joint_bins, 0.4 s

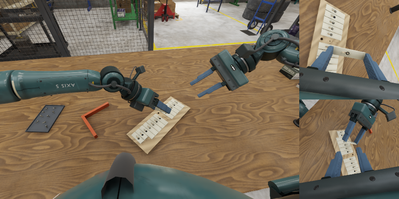R joints 90 79 -89 112 -43 64 73, 396 -218 212, 2 79 -61, 77 38 51, 34. L joints 87 22 -99 101 -80 38 24, 414 -104 116, -3 -70 -72, -73 -48 49, 72. Torso joints 321. Base. Camera 109 -13 490, 68 -12 -72, -17 -99 0

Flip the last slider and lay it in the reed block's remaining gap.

162 111 135 117 60 203 175 79 148 47 105 49 136 210 129 157 128 128 128 128
